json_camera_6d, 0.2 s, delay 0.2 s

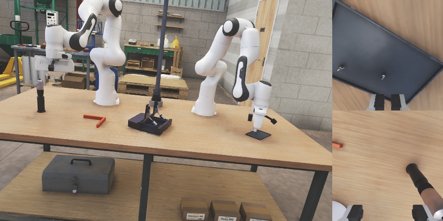R -630 -190 1395, -10 95 29, -97 -3 -22, 60. L 535 110 1474, -10 95 30, -28 26 -92, 8. Camera 527, 10 -95 -30
{"right": {"position": [-0.630, -0.190, 1.395], "rotation": [0.201, 0.307, -0.930, -0.974, -0.034, -0.222], "gripper": 0.060}, "left": {"position": [0.535, 0.110, 1.474], "rotation": [0.953, 0.179, -0.242, -0.283, 0.258, -0.924], "gripper": 0.008}}

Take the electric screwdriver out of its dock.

{"right": {"position": [-0.710, -0.217, 1.409], "rotation": [0.022, 0.301, -0.953, -0.994, -0.098, -0.053], "gripper": 0.059}, "left": {"position": [0.535, 0.110, 1.474], "rotation": [0.954, 0.179, -0.241, -0.282, 0.258, -0.924], "gripper": 0.008}}
